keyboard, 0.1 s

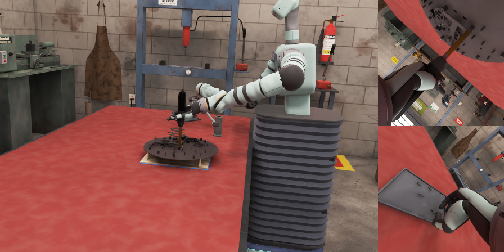R 56 481 2108, 1 100 0, -31 0 95, 3, tips 15 28 90, 15 51 92, 5 36 62. L -46 319 1366, -76 17 -63, 59 -24 -77, 0, tips 14 -58 96, 17 -62 106, 4 -31 101. Base. Camera 501, 1 25 97, 100 -5 0

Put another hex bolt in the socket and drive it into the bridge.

R> x1
